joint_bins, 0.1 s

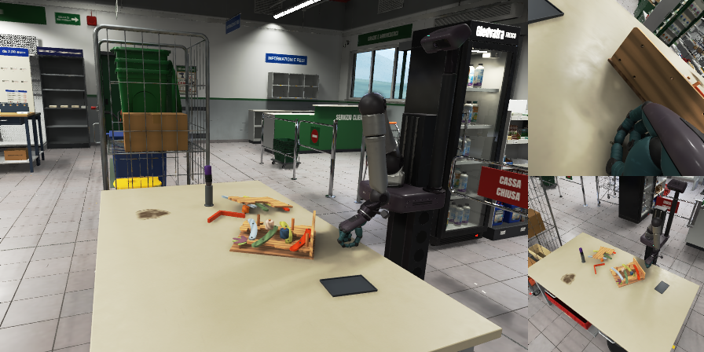R joints -29 46 14 135 57 -47 -9, 364 164 -7, 3 0 -100, 98 -20 3, 0, tips 18 41 104, 19 55 105, 6 43 66, -10 41 59, -21 40 54. Torso joints 643. Base. Camera 1198 1263 573, -38 -90 -22, -92 38 3

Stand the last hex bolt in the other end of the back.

128 128 128 128 128 128 128 0 128 128 128 128 128 128 128 128 127 128 128 128 128 128 128 128 128 128 128
